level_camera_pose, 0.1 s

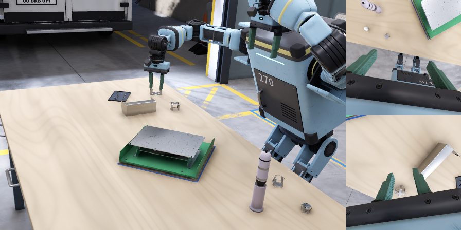R -42 613 1790, 1 100 -1, -96 1 27, 40. L 323 302 1328, 0 100 0, -46 0 89, 110. Base. Camera 1546, 2 39 92, 100 -6 0
R489653698501600499404501527040 L581575582500600500454500589110 B500500500

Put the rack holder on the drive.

R484661706501600499417501555040
